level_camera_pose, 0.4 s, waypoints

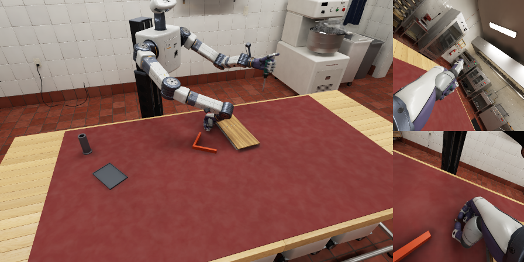R 52 838 1155, -33 94 -9, -26 0 96, 2, tips 18 35 106, 18 59 107, 7 44 74, -10 41 66, -21 39 59. L 424 499 1293, 12 -5 -99, -99 7 -13, 0, tips 66 -95 79, 22 -44 77, 5 -41 75, -11 -39 74, -29 -45 76. Base. Camera 833, 0 59 81, 100 0 0
R513709539467594491474500596002t500500500i500500500m500500500r500500500l500500500 L606625573512495401401507487000t500500500i500500500m500500500r500500500l500500500 B500500500

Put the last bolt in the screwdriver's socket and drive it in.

R513710539467594491473500596000t500505498i501496498m500500497r500500497l500500497 L606625573512496401401507487000t498499500i501499497m500499496r500499497l500500499
